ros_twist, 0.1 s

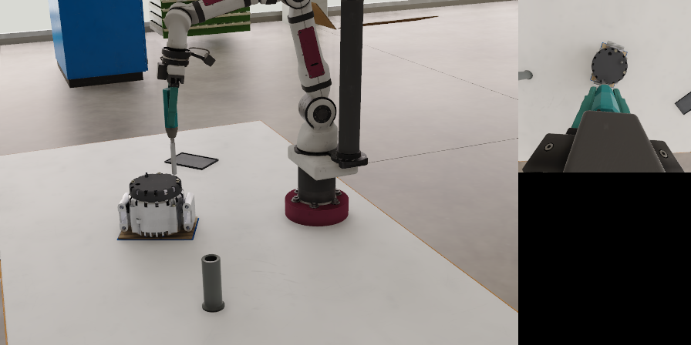R 369 -52 1058, 16 -2 -99, -15 -99 -1, 31. Camera 748 1583 1561, -32 -87 -36, -93 36 -2

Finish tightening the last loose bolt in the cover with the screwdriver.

twist: {linear: {x: -0.023, y: -0.004, z: -0.028}, angular: {x: 0.00, y: 0.00, z: 0.00}}
gripper: {position: 0.000}
